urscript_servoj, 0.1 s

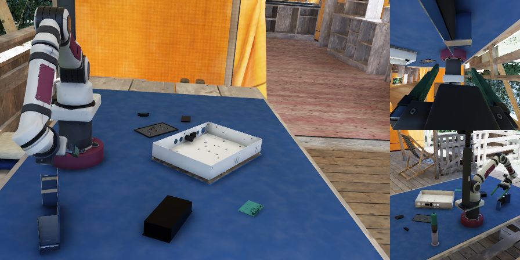R joints 86 53 83 -46 128 -43, 15 -262 139, -8 85 -52, -100 -6 6, 80. Camera 283 -1167 557, 7 93 -35, 100 -5 8
servoj([1.4994, 0.9248, 1.4554, -0.8060, 2.2308, -0.7485])
rq_move(0)

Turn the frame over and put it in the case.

servoj([1.4063, 0.8946, 1.4995, -0.9064, 2.1760, -0.8041])
